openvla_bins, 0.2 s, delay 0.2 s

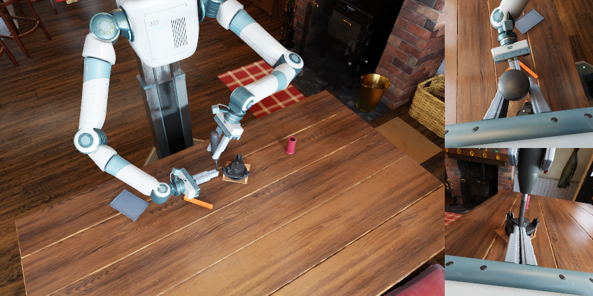R -33 108 1402, 80 -26 53, 56 62 -55, 1. L -36 16 1299, -42 75 51, -46 -66 59, 37. Base. Camera 1220, -2 -66 -75

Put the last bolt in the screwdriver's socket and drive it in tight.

128 128 128 128 128 128 1 128 129 128 126 109 106 0 128 128 128
